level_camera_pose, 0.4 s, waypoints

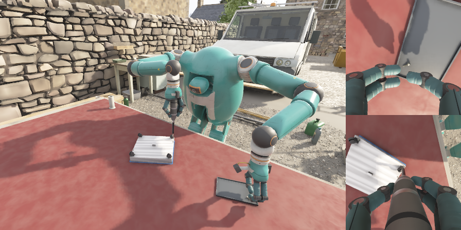R 10 377 811, 2 100 0, 84 -2 54, 24, tips 0 -21 145, 12 21 146, -12 19 146. L 297 526 441, 0 99 -12, 3 12 99, 9, tips 0 14 129, 12 -13 131, -12 -12 131. Base. Camera 1312, 1 43 90, 100 -2 0
R502594453502600500584498554024t500500500i500500500m500500500 L574632360500599488503512599009t500500500i500500500m500500500 B500500500

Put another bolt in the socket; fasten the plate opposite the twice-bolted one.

R503596453502600500584498554009t500522490i500479491m500486494 L574631360500599488503512599009i500501500m500501500
